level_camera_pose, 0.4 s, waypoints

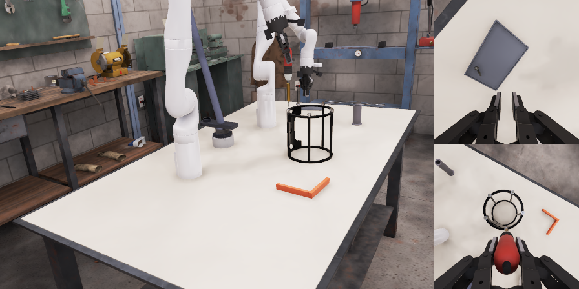R 248 183 1422, 28 96 -3, -8 -1 -100, 31. L 471 481 2114, -6 99 -13, 27 -11 -96, 18. Camera 588, -3 34 94, 100 8 0
R562546606528596497492499400031 L618620779494599487527489404018

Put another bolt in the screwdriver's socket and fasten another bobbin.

R562545605528596497493499400001 L617628793500600499548500412018
